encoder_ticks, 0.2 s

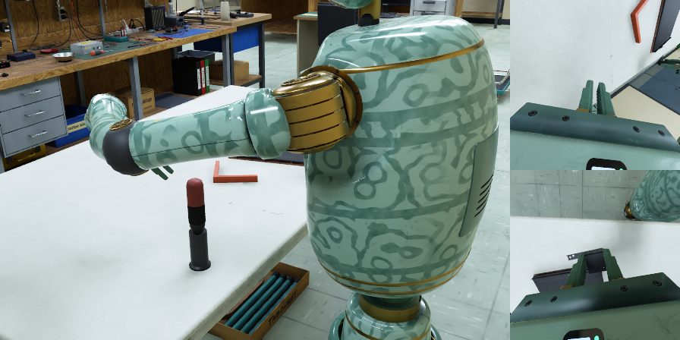R joints 86 85 -97 99 118 -100 29, 354 -509 97, -22 -2 -98, -28 96 4, 31. L joints 83 21 -79 62 139 -93 39, 553 44 150, -25 -56 -79, -32 -72 61, 9. Torso joints 296. Base. Camera -269 937 648, 50 -78 -38, -85 -53 -2
3029,3014,942,3180,3395,911,2382,31,2989,2282,1152,2755,3630,988,2496,9,296,0,0,2048

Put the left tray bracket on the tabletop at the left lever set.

3021,3019,943,3146,3384,892,2383,0,2989,2282,1152,2755,3631,987,2495,10,296,0,0,2048
